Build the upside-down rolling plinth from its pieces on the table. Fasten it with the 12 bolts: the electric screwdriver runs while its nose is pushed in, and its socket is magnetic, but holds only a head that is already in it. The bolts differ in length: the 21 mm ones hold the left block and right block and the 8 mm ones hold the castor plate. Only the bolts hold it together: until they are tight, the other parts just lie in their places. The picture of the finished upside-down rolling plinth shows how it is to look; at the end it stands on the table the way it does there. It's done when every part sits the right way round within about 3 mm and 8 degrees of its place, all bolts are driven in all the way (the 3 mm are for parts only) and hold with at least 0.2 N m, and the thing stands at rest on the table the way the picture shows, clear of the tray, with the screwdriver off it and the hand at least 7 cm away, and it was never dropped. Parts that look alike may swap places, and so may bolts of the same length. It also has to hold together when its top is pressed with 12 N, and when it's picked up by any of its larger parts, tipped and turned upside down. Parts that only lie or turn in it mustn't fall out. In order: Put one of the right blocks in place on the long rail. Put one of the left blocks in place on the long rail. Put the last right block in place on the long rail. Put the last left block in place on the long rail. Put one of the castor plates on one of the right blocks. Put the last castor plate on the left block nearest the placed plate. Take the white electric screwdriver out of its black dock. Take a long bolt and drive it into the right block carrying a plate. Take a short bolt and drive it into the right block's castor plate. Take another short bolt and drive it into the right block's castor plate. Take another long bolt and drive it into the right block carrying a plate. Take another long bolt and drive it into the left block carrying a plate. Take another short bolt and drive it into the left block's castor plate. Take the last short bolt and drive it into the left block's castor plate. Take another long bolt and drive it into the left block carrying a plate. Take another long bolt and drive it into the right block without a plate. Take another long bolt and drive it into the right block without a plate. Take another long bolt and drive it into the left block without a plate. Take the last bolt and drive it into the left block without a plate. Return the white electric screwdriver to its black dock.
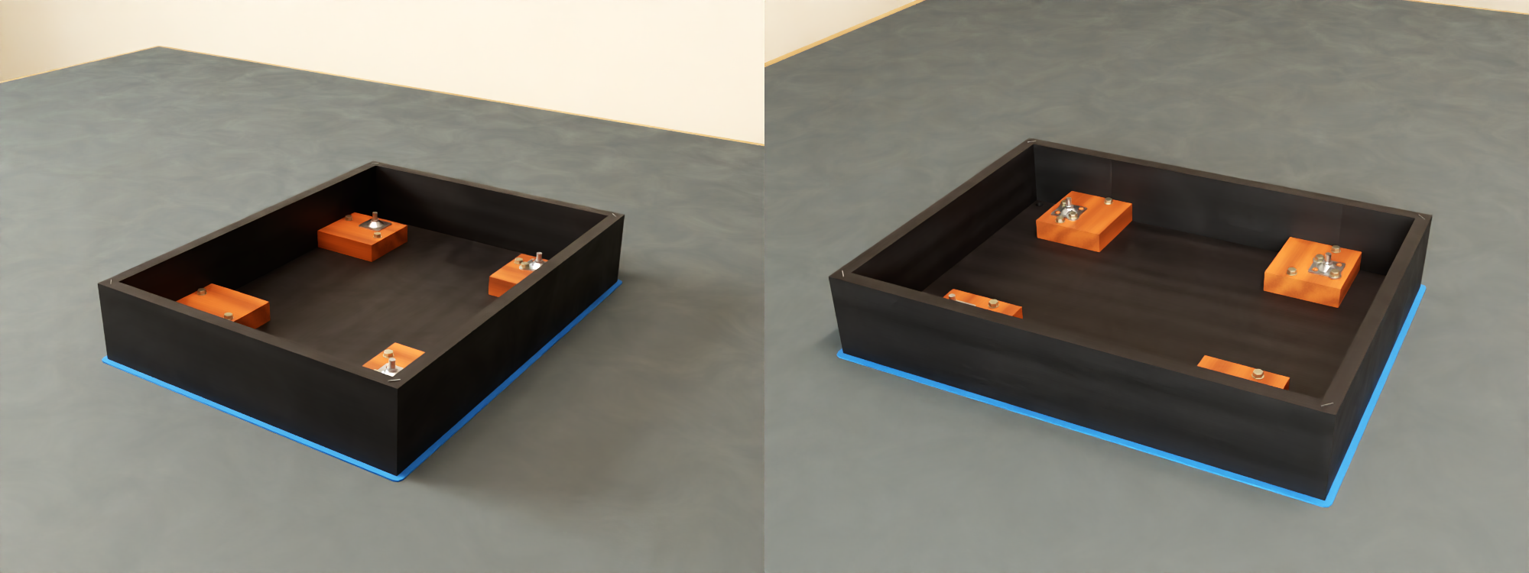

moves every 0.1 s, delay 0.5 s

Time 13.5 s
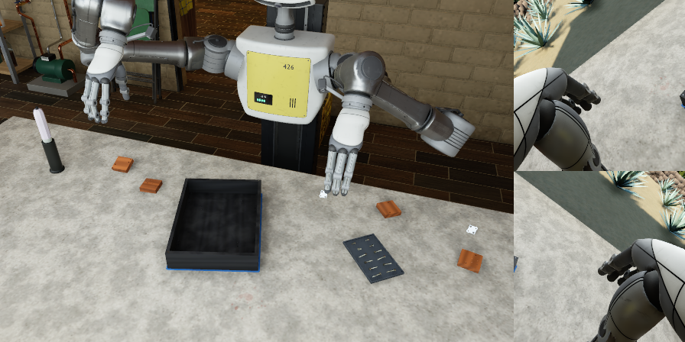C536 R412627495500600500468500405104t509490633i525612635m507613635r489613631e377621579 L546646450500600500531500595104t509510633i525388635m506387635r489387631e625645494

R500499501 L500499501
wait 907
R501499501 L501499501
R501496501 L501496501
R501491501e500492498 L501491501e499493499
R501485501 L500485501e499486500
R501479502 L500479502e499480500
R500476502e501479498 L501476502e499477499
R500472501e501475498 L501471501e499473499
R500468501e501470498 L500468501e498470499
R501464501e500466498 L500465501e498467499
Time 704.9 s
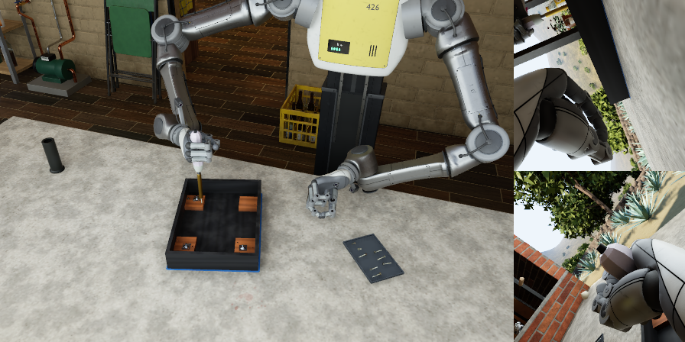C536 R478657494597497476475496403000t523566614i522545569m506544569r489540564e430620605 L545695467487525404599509488000t519453622i521445624m507453573r489456565e658659502

R502499501 Lt502485493
R501501501 Lt502486494
R501502501 Lt502485493
R501501500 Lt502485493
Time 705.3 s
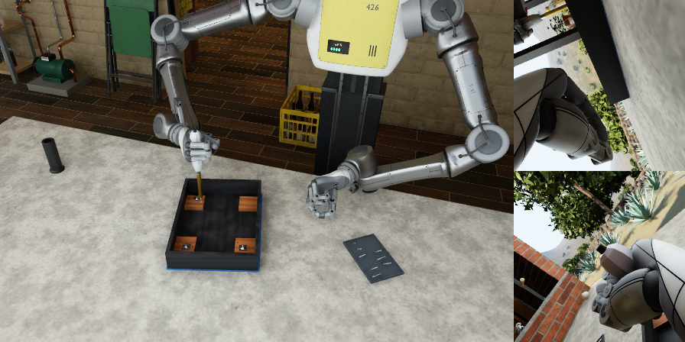C536 R477656494597496475475496403000t523566614i522545570m506544569r489540564e430619606 L545695467487525404599509488000t519453622i520445624m507453573r489455565e658659502

R502502500 Lt502485493
Lt502485493
Lt502485493
Lt502485493
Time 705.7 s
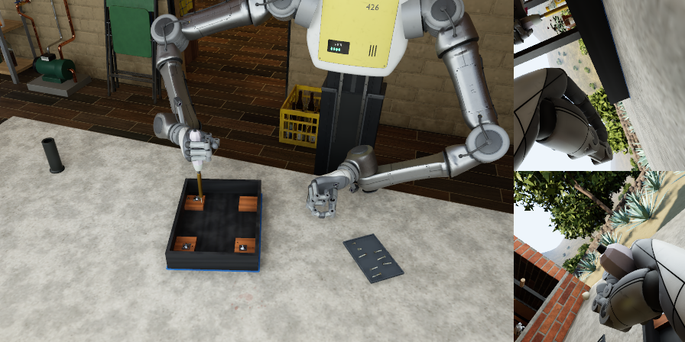C536 R477657494597496475475496403000t523566614i522544569m506544569r489540564e430620606 L545695467487525404599509488000t519453622i520445624m507453573r489455564e658659502

Lt502485493
Lt502485493
Lt502485493
Lt502485493
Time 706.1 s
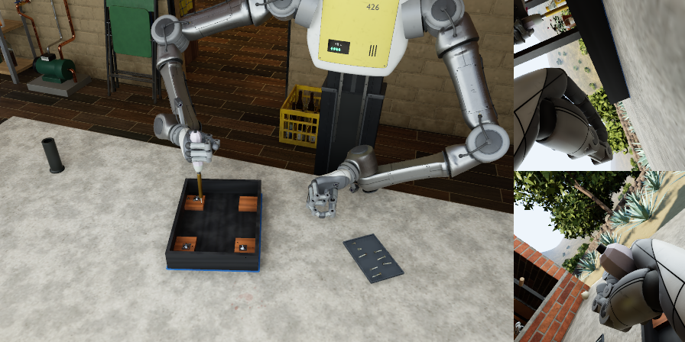C536 R478657494597497475475496403000t523566614i522544569m506544569r489540564e430620606 L545695467487525404599509488000t519453622i520445624m507453573r489455564e658659502

Lt502485493
Lt502485493
Lt502485493
Lt502485493
Lt502485493
Lt502485493
Lt502485493
Lt502485493
Lt502485493
Lt502485493
Lt502485493
Lt502485493
Lt502485493
Lt502485493
Lt502485493
Lt502485493
Rm500504495 Lt502485493
Lt502485493
Lt502485493
Lt502485493
Lt502485493
Lt502485493
Lt502485493
R501498501 Lt502485493
R501495501 Lt502485493
R501495501 Lt502485493
Lt502485493
R502498500m500505496 Lt502485493
R502499500 Lt502485493
R501500501 Lt502485493
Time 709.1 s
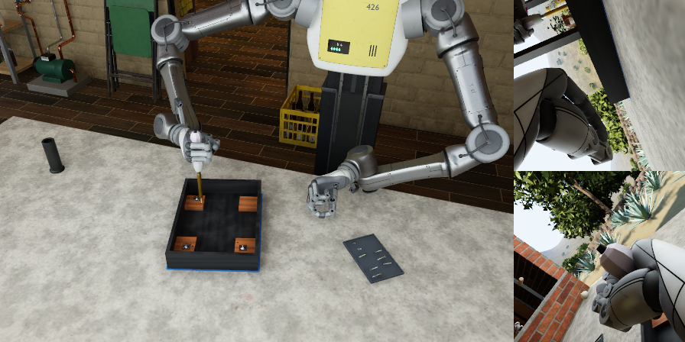C536 R478657494597497475475496403000t523566614i522544569m506543569r489540564e430620606 L545695467487525404599509488000t519453622i520445624m507453573r489455564e658659502

R501501501 Lt502485493
R501502501 Lt502485493
R501502501 Lt502485493
Lt502485493
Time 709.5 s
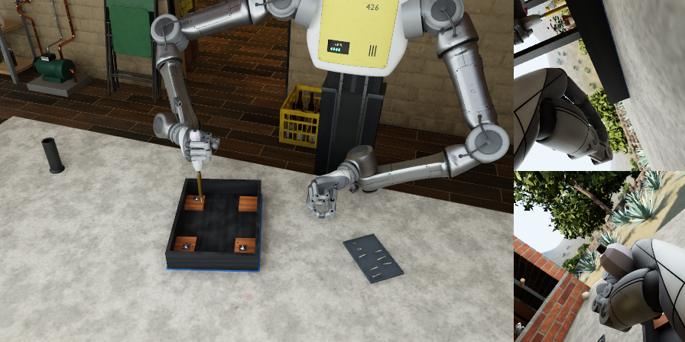C536 R478656494597496475475496403000t523566614i522544569m506543569r489540564e430620606 L545695467487525404599509488000t519453622i520445624m507453573r489455564e658659502

R501501500 Lt502485493
Lt502485493
Lt502485493
Lt502485493
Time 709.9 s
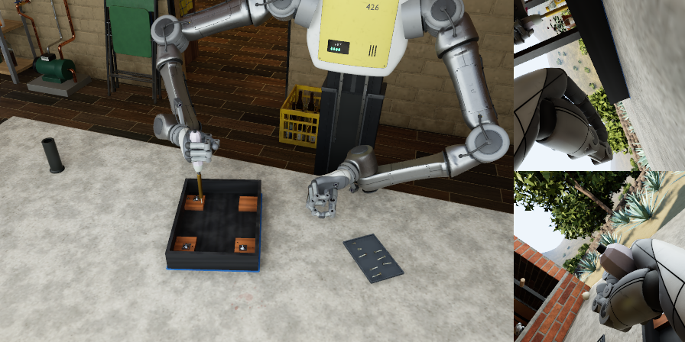C536 R477657494597496476475496403000t523566614i522544569m506544569r489540564e430620605 L545695467487525404599509488000t519453622i520445624m507453573r489455564e658659502

Lt502485493
Lt502485493
Lt502485493
Lt502485493
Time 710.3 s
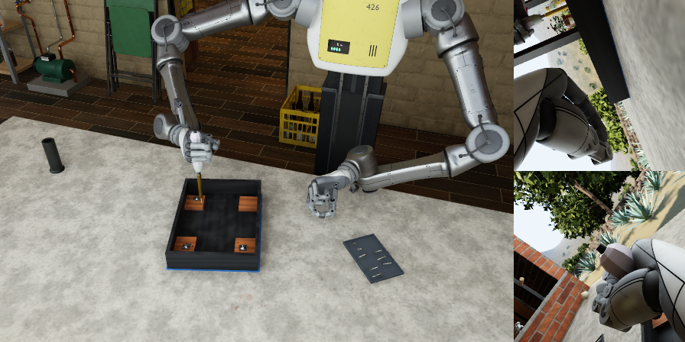C536 R478657494597497476475496403000t523566614i522544569m506544569r489540564e430620605 L545695467487525404599509488000t519453622i520445624m507453573r489455564e658659502

Lt502485493
Lt502485493
Lt502485493
Rr499507494 Lt502485493
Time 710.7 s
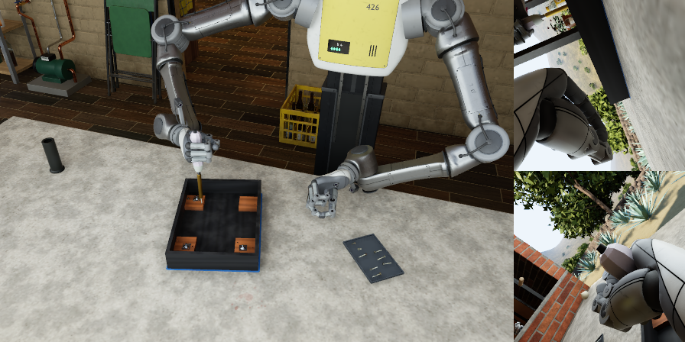C536 R478657494597497476475496403000t523566614i522544569m506544569r489540564e430620605 L545695467487525404599509488000t519453622i520445624m507453573r489455564e658659502

Lt502485493
Lt502485493
Lt502485493
Lt502485493
Lt502485493
Lt502485493
Lt502485493
Rr499507493 Lt502485493
Lt502485493
Lt502485493
Lt502485493
Lt502485493
Lt502485493
Lt502485493
Lt502485493
Lt502485493
R501499501 Lt502485493
R501496501 Lt502485493
R500496501 Lt502485493
R501496501r500507493 Lt502485493
Lt502485493
Lt502485493
R502500501 Lt502485493
R502502501 Lt502485493
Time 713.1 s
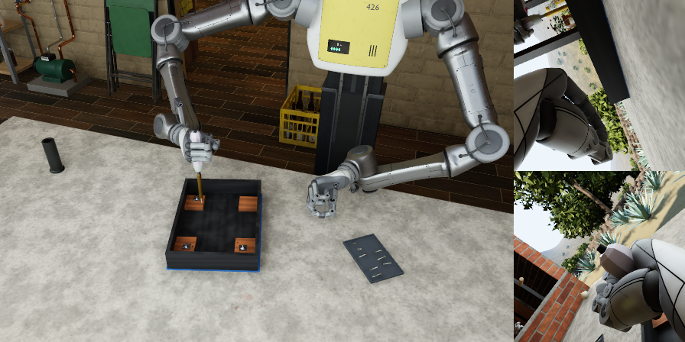C536 R477656494597497475475496403000t523566614i522544569m506544569r489540564e430620606 L545695467487525404599509488000t519453622i520445624m507453573r489455564e658659502

R502502501 Lt502485493
R501501500 Lt502485493
Lt502485493
Lt502485493
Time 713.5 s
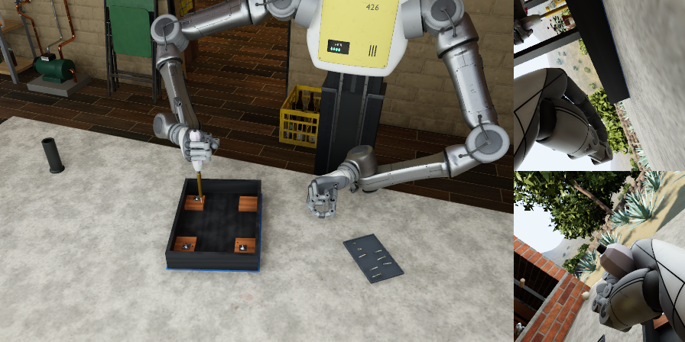C536 R477656494597496475475496403000t523566614i522544569m506544569r490540564e430620606 L545695467487525404599509488000t519453622i520445624m507453573r489455564e658659502

R501501501 Lt502485493
Rr499507493 Lt502485493
Lt502485493
Lt502485493
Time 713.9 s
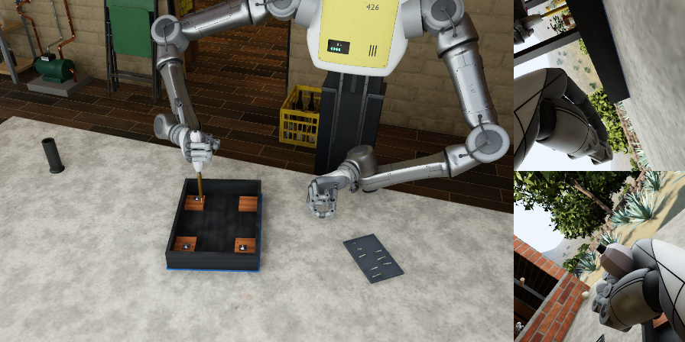C536 R478657494597497476475496403000t523566614i522544569m506544569r490540564e430620605 L545695467487525404599509488000t519453622i520445624m507453573r489455564e658659502

Lt502485493
Lt502485493
Lt502485493
Lt502485493
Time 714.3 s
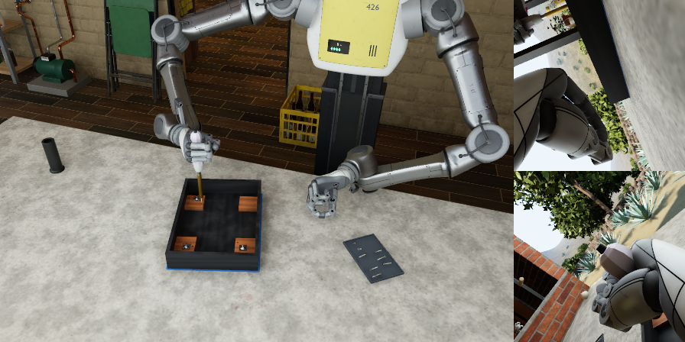C536 R478657494597497475475496403000t523566614i522544569m506544569r489540564e430620605 L545695467487525404599509488000t519453622i520445624m507453573r489455564e658659502

Lt502485493
Lt502485493
Lt502485493
Lt502485493
Lt502485493
Lt502485493
Lt502485493
Lt502485493
Lt502485493
Rm500504495 Lt502485493
Lt502485493
Lt502485493
Lt502485493
Lt502485493
Lt502485493
Lt502485493
Lt502485493
Rm500505496 Lt502485493
Lt502485493
R500499501 Lt502485493
R500497501r499507494 Lt502485493
R500495500 Lt502485493
R501495500 Lt502485493
Lt502485493
R502499501 Lt502485493
R502500501 Lt502485493
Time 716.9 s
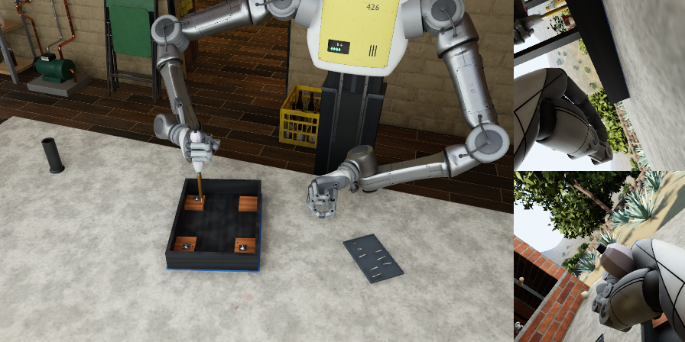C536 R478657494597497475475496403000t523566614i522544569m506544569r489540564e430620606 L545695467487525404599509488000t519453622i520445624m507453573r489455564e658659502

R502501501 Lt502485493
R502502501 Lt502485493
R501502501r499507493 Lt502485493
R501502501 Lt502485493
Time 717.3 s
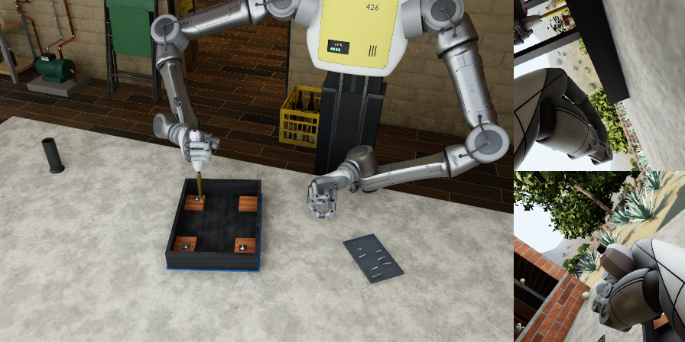C536 R477656494597496475475496403000t523566614i522544569m506544569r489540564e430620606 L545695467487525404599509488000t519453622i520445624m507453573r489455564e658659502

Lt502485493
Lt502485493
Lt502485493
Lt502485493
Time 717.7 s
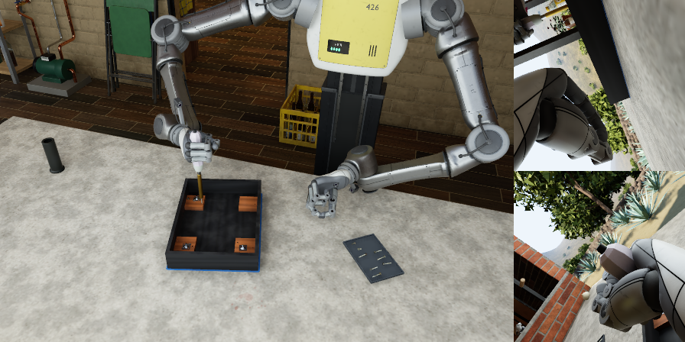C536 R478657494597496476475496403000t523566614i522544569m506544569r489540564e430620605 L545695467487525404599509488000t519453622i520445624m507453573r489455564e658659502

Lt502485493
Lt502485493
Lt502485493
Rr500507493 Lt502485493
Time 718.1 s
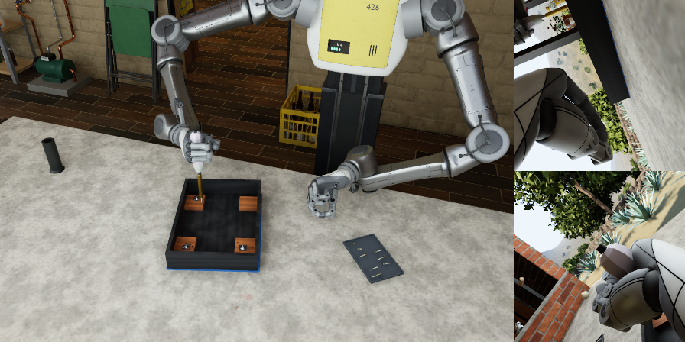C536 R478657494597497476475496403000t523566614i522544569m506544569r489540564e430620605 L545695467487525404599509488000t519453622i520445624m507453573r489455564e658659502

Lt502485493
Lt502485493
Lt502485493
Lt502485493
Lt502485493
Rm499504496r499507493 Lt502485493
Lt502485493
Lt502485493
Lt502485493
Lt502485493
Rm500504496 Lt502485493
Lt502485493
Lt502485493
Lt502485493
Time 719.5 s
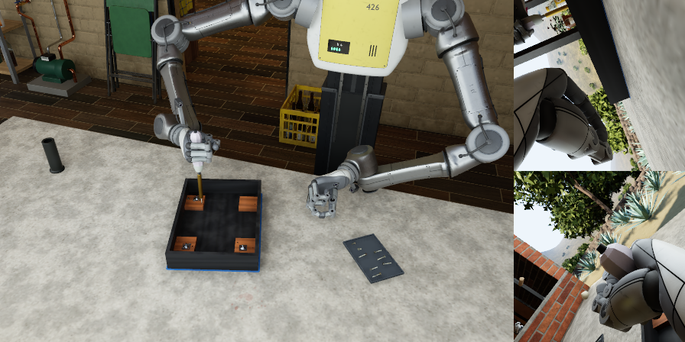C536 R478657494597497476475496403000t523566614i522544569m505544569r489540564e430620605 L545695467487525404599509488000t519453622i520445624m507453573r489455564e658659502

Lt502485493
Lt502485493
Rm501504496 Lt502485493
Lt502485493
Lt502485493
Lt502485493
Lt502485493
Lt502485493
Lt502485493
Rm499504496 Lt502485493
Lt502485493
Lt502485493
Lt502485493
R500500501 Lt502485493
R501497501 Lt502485493
R501495500 Lt502485493
R501495501 Lt502485493
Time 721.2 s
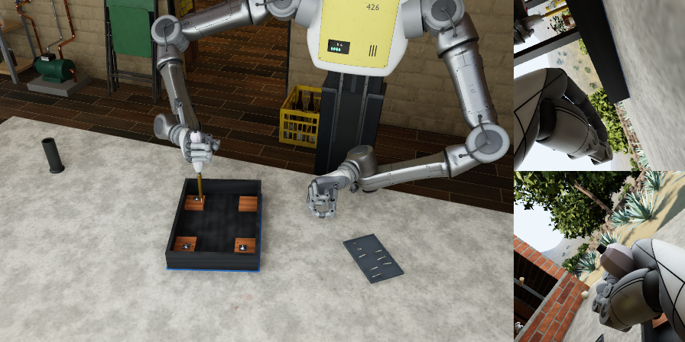C536 R478657494597497476475496403000t523566614i522544569m506544569r489540564e430620605 L545695467487525404599509488000t519453622i520445624m507453573r489455564e658659502

Lt502485493
Lt502485493
R501499501m501504495 Lt502485493
R501501501 Lt502485493
R501502501 Lt502485493
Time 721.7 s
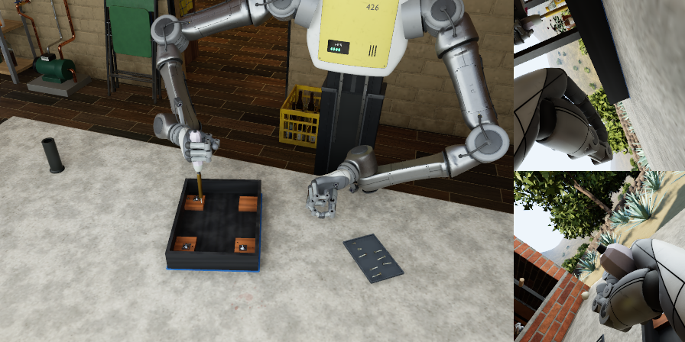C536 R477656494597496475475496403000t523566614i522544569m505544569r489540564e430620606 L545695467487525404599509488000t519453622i520445624m507453573r489455564e658659502

R501502501 Lt502485493
R501502501 Lt502485493
Rm500505496 Lt502485493
Lt502485493
